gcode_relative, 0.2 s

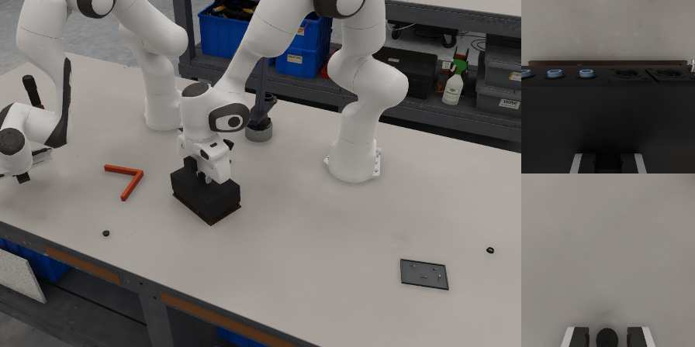R 545 -579 795, -32 -55 -77, -87 50 0, 28. L 393 3 858, 0 0 -100, 38 92 0, 17. Camera 1274 567 1697, -71 -31 -63, -41 91 1

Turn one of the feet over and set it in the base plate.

T1 G91 G1 X1.0 Y1.7 Z-10.5
T2 G91 G1 X0.0 Y0.0 Z0.0 A0.0 B0.0 C0.0 S0.2
